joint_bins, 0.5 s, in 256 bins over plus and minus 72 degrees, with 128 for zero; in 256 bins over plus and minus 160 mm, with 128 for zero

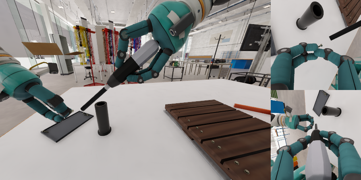R joints 98 71 -75 126 -71 36 -30, 401 -2 232, 2 76 -65, 14 -65 -75, 19, tips 0 -18 144, 12 17 146, -12 19 146. L joints 92 85 -91 123 -61 36 -87, 397 147 116, 0 -63 -77, -55 -65 53, 0, tips 0 4 129, 12 -4 130, -12 -2 130. Torso joints 437. Base. Head -4 20. Camera 197 -7 256, 94 -7 -34, -8 -100 0

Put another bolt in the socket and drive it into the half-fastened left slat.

128 125 127 128 124 127 131 8 128 128 128 128 128 128 128 128 128 127 128 128 129 128 127 124 0 128 128 128 128 128 128 128 128 128 128 128 128 128 128 128
